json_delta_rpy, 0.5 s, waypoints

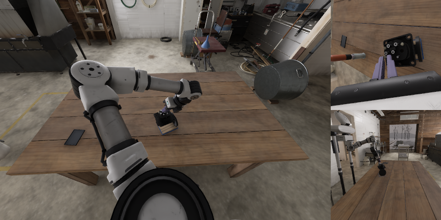R 693 -25 969, 25 52 -82, 43 -82 -39, 8. Base. Camera 248 -4 1469, 67 -3 -75, -5 -100 0

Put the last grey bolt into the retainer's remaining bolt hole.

{"arm": {"position": {"x": -8.0, "y": -16.7, "z": -23.5}, "rotation": {"roll": 2.5, "pitch": -2.0, "yaw": -5.0}, "grip": 0.00}}
